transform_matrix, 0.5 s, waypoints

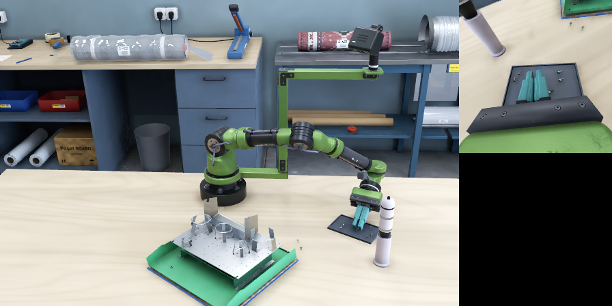R 203 460 22, 80 -33 -50, -38 -92 0, 6. Camera 1553 246 907, -90 -13 -42, -12 99 -4
matrix: 0.464 -0.383 0.799 0.203 -0.195 -0.924 -0.329 0.460 0.864 -0.003 -0.503 0.022; gripper: 0.006

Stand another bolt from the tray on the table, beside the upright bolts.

matrix: 0.595 -0.427 0.681 0.221 -0.285 -0.904 -0.318 0.426 0.752 -0.005 -0.659 0.040; gripper: 0.000
